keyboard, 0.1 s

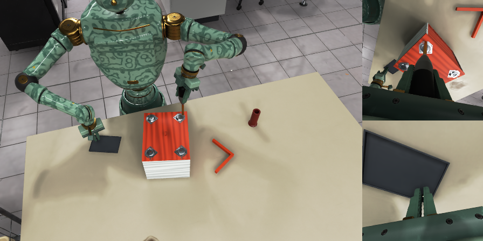R -454 1202 745, 0 100 0, -87 0 -48, 6. L -13 893 756, -25 95 -16, 56 0 -83, 36. Base. Camera 1219, -1 82 58, 100 2 0

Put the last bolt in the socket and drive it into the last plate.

R> d5 r1 s5 x1 L> r9 x10
